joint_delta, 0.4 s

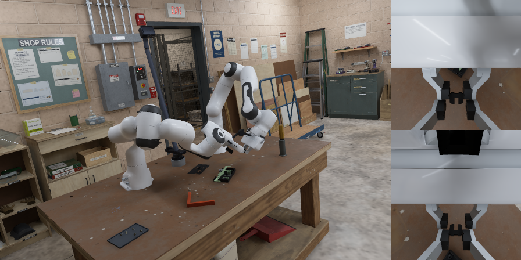R joints 153 -73 -110 120 -131 29 63, 479 113 133, 36 64 -68, 87 -50 -1, 18. L joints -39 32 55 132 25 45 -126, 493 135 123, -36 -61 -71, -87 50 1, 28. Camera 1510 -1163 643, -73 66 -21, 69 72 -13

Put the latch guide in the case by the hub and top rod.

R492506505510502501501495 L491492504498501512500500
